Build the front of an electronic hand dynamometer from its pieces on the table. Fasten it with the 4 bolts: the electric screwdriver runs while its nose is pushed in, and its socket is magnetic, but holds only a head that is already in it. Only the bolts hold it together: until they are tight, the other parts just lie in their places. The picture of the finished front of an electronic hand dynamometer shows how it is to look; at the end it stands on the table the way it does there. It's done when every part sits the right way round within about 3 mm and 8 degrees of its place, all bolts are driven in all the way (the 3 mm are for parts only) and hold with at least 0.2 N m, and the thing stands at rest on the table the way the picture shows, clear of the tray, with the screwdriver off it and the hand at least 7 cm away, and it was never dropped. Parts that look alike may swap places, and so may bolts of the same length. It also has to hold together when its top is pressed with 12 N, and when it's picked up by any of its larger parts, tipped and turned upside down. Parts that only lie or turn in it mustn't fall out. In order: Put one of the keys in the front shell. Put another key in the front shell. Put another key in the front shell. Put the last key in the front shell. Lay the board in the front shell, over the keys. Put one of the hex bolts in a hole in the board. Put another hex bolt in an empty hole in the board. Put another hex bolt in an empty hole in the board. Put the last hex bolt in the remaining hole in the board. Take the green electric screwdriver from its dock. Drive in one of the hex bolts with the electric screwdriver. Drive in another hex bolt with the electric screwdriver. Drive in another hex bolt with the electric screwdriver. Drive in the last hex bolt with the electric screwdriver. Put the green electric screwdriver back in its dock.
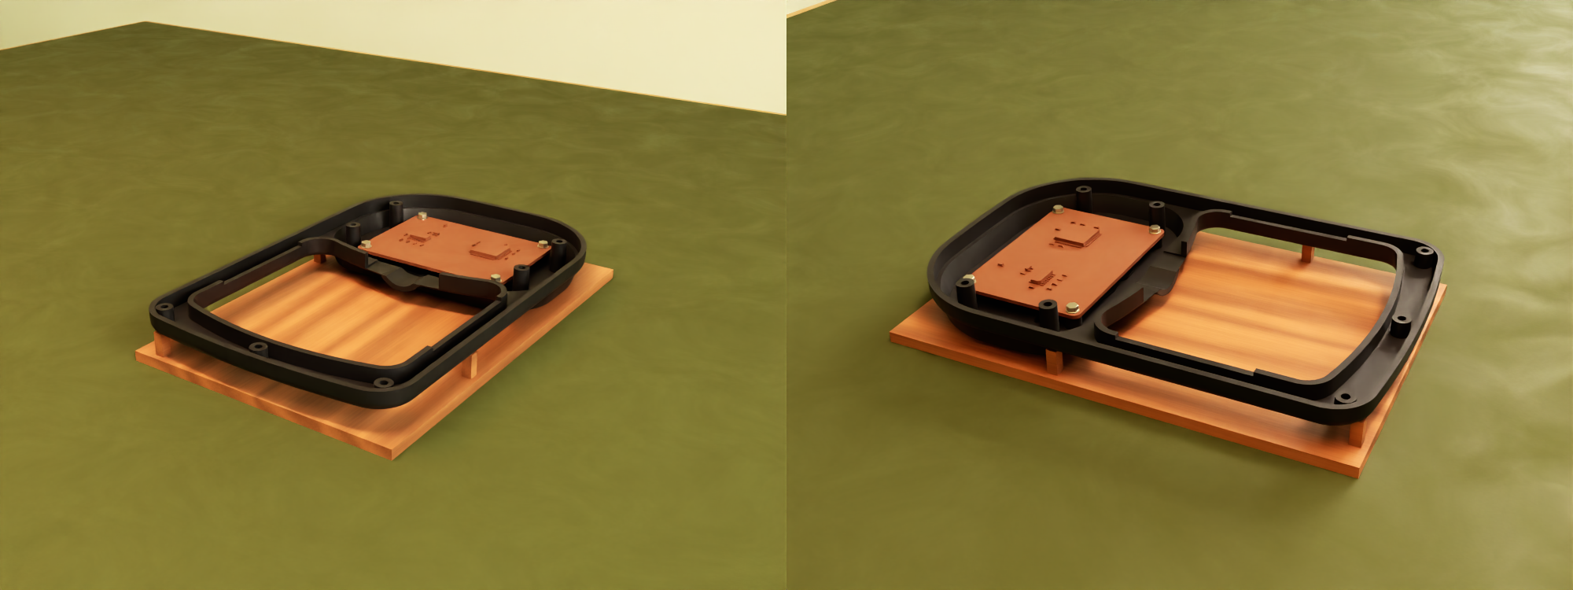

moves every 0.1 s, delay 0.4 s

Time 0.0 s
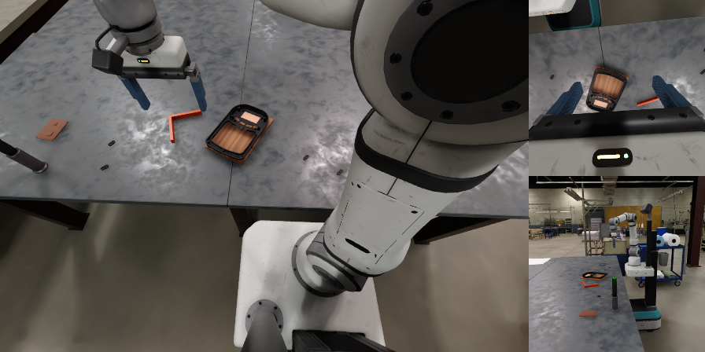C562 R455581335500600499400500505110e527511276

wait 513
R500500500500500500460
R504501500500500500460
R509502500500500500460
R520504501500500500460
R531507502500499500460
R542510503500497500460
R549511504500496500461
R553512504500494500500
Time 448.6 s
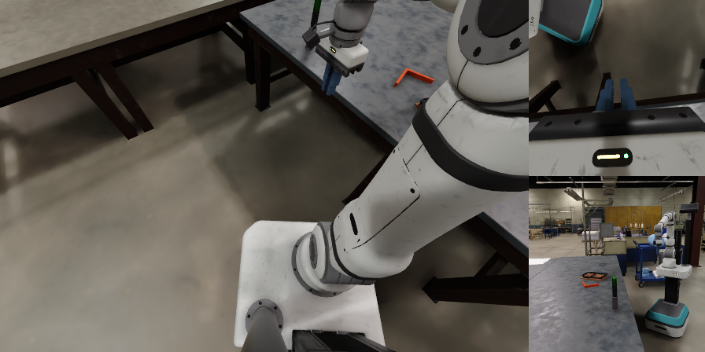C562 R544597366500600500450500587010e541511280

B560496519
R498500500 B561497519
R498500500 B560498519
R498500500 B558499520
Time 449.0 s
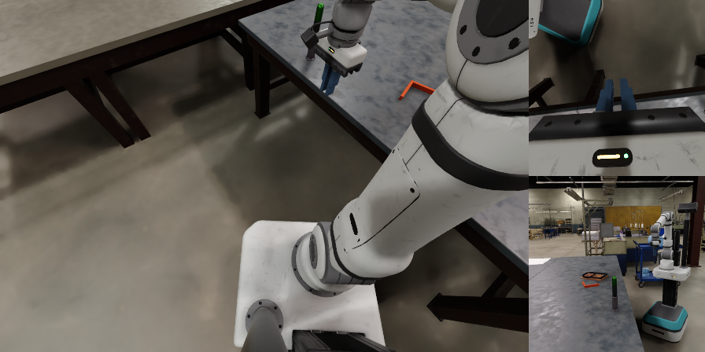C562 R543597366500600500450500587010e540511280

R498499499 B557499520
R497499500500499500500 B555500520
B551501520
R498500499 B547501520
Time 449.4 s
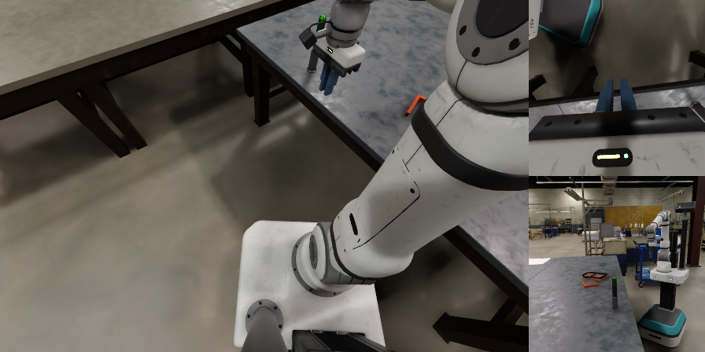C562 R542597366500600500450500587010e540511280

B543502518
R499500499500501500500 B538503516
B533503514
R502499499 B528503512
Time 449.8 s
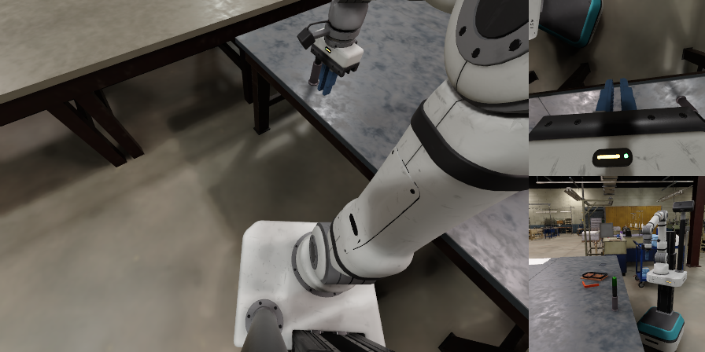C562 R541597366500600500449500586010e540511279

R503499500500501500500 B523504509
R503499499 B517504506
R504500499500501500500 B510504502
R505500498501502500500 B504505500
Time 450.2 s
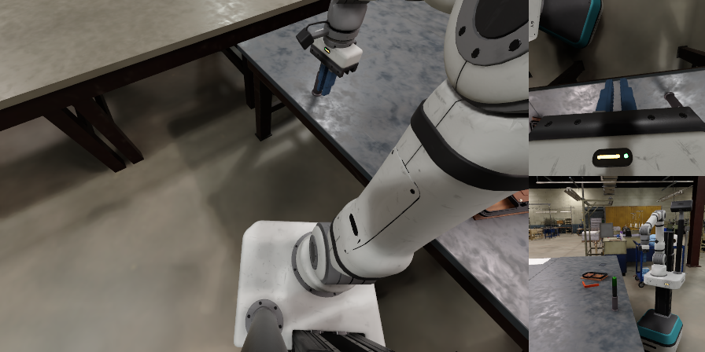C562 R541597366500600500450500587010e540511278

R505499498 B502505496
R507499499500502500500 B502505487
R512500501499503500500 B503505474
R519500499500505500500 B505504459
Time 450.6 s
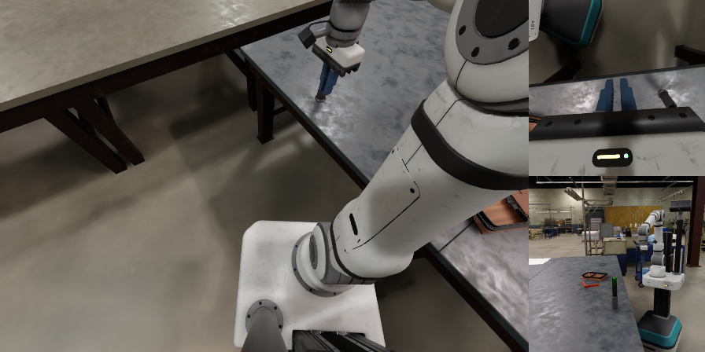C562 R543597366500600500452500588010e540511277

R523500498500506500500 B506504444
R526500497500506500500 B508504431
R527500497500506500500 B509503417
R527500497500507500500 B510502402
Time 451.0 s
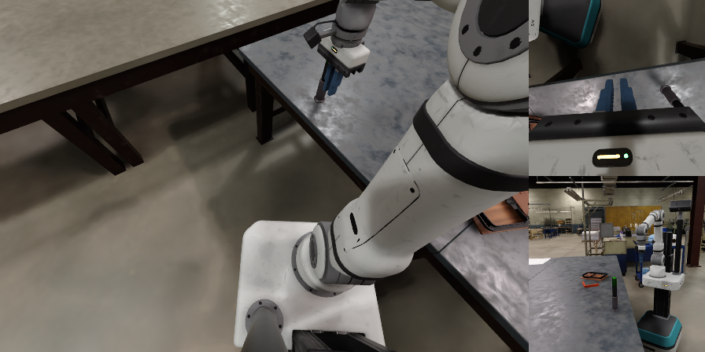C562 R548597366500600500456500590010e541511277

R527501496500507500500 B511502391
R524500495500506499500 B511500383
R520499495500505499500 B513499377
R517500497500504500500 B514498374
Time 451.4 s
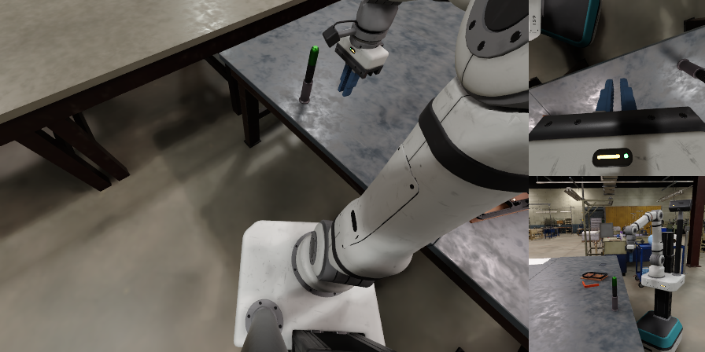C562 R557597365500600500464500593010e543511277

R512500497 B513498371
R507499496 B515495372
R507501500500501500500 B515494375
R501501501500500500500 B513496380
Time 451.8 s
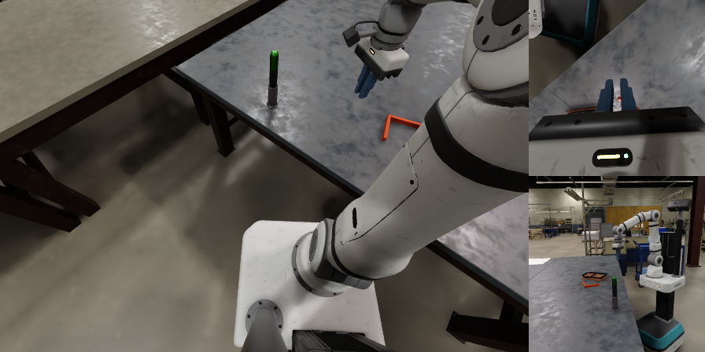C562 R567597363500600500472500596010e543511277

R493498499500499499500 B513493390
R492501503500497500500 B513490404
R486502506500495500500 B509494415
R477497501501494499500 B508491427
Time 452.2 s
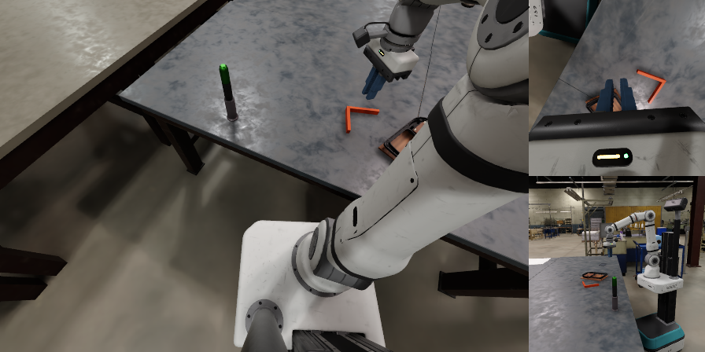C562 R570597362500600500473500596010e544511277

R482500505500494500500 B508488444
R481502506499494501500 B505489454
R476498501500494500500 B504488465
R480501504500494500500 B502487481
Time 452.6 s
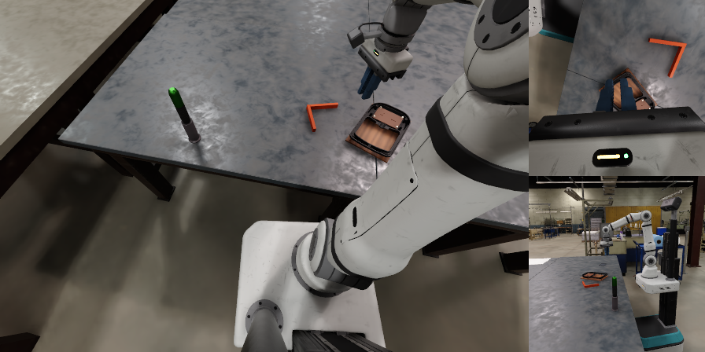C562 R566596364501600501468500595010e545510278

R478501503500494500500
R478498500500495500500
R486499501500496500500
R493500502
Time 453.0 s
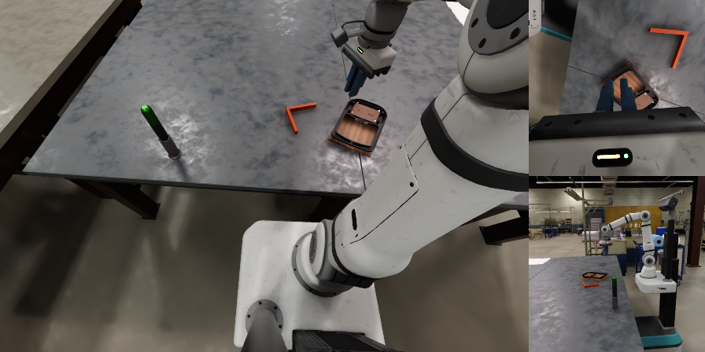C562 R557597365500600500460500592010e541511277

R497500500
R499500500
hold
R499500500
